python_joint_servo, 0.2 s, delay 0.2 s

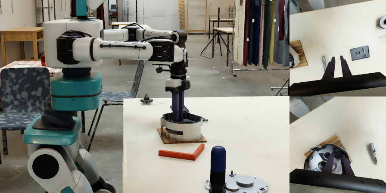R joints 89 11 -98 87 -91 81 -68, 451 1 63, 0 0 -100, 59 81 0, 26. L joints 91 49 -91 98 -90 90 -132, 481 251 117, 0 0 -100, 0 100 0, 22. Torso joints 313. Base. Camera 242 -1693 519, 4 98 -21, 100 -4 -1
right.servo_j([1.550, 0.196, -1.718, 1.515, -1.585, 1.418, -1.185])
right.gripper.move(0.026)
left.servo_j([1.580, 0.857, -1.587, 1.706, -1.565, 1.563, -2.296])
left.gripper.move(0.022)
torso.move(0.313)
base.move(0.000, 0.000, 0.000)

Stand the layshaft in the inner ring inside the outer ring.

right.servo_j([1.564, 0.199, -1.707, 1.514, -1.572, 1.433, -1.192])
left.servo_j([1.580, 0.858, -1.587, 1.707, -1.566, 1.563, -2.295])
